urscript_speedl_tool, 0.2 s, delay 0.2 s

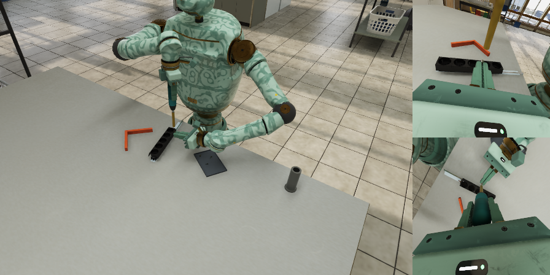R -119 586 983, 1 100 0, 38 0 -92, 32. L -109 782 975, -85 23 47, 49 1 87, 2. Base. Camera 866, 2 63 77, 100 -3 0

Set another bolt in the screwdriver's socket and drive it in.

speedl(in_tool([0.000, 0.000, 0.000, 0.00, 0.00, 0.00]), a=5) # right
rq_move(204) # right
speedl(in_tool([0.000, 0.000, 0.000, 0.00, 0.00, 0.00]), a=5) # left
rq_move(255) # left
set_base([0.000, 0.000, 0.00])
